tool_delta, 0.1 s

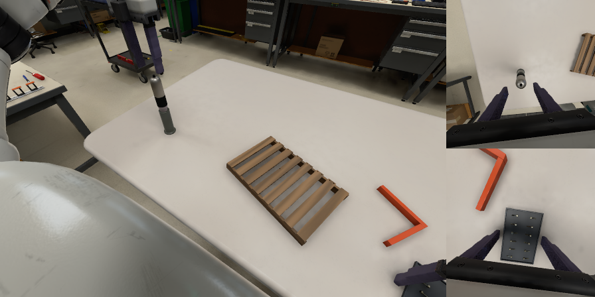R 440 496 5, 0 100 0, 65 0 -76, 114. L -223 239 555, 0 100 0, 85 0 -53, 70. Base. Head 32 48. Camera 508, 0 74 67, 100 0 0

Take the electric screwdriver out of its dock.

R500500496500500500500 L501499508 B500500500 E499500
